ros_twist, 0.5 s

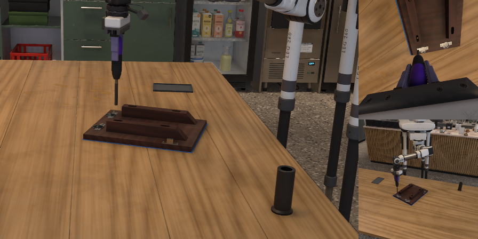R 715 -280 202, 0 -1 -100, 68 73 -1, 32. Base. Camera 1517 1317 591, -52 -80 -31, -85 53 5

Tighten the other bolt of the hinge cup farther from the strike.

twist: {linear: {x: 0.041, y: -0.025, z: -0.016}, angular: {x: 0.15, y: 0.23, z: 0.00}}
gripper: {position: 0.000}
cmd_vel: {linear: {x: 0.000, y: 0.000}, angular: {z: 0.000}}
